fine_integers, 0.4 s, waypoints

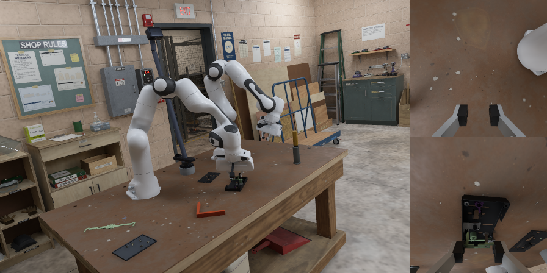R 478 -52 85, -19 18 -96, -84 -54 7, 38. L 332 446 155, -22 -41 -88, -97 20 15, 29. Camera 1510 -1163 643, -73 66 -21, 69 72 -13
47796,-5181,8515,-26717,14676,4015,3826,33236,44592,15470,17279,-20449,2429,2871

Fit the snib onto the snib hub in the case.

47689,-6236,5971,-25979,16553,4441,3137,33253,54461,14482,19249,-20476,1434,2871
